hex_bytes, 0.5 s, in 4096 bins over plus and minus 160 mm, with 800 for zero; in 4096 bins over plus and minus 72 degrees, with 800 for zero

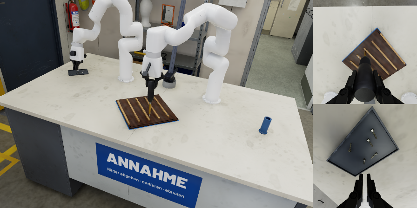R -555 741 1666, -10 96 -28, 93 -1 -36, 8. L 16 561 1115, 1 100 -1, -93 1 36, 35. Camera 805, 4 52 85, 100 -7 0

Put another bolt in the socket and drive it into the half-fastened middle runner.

8727DE8D680F800827E61800800800800800800FFF
